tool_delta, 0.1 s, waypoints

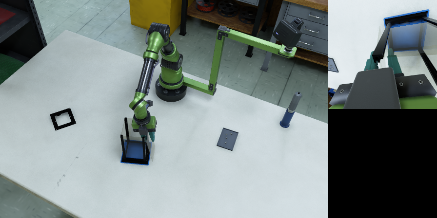R -51 1202 862, 17 99 -2, -98 17 10, 26. Camera 1326, 1 76 65, 100 -1 0

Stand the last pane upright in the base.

R501500500500500500474
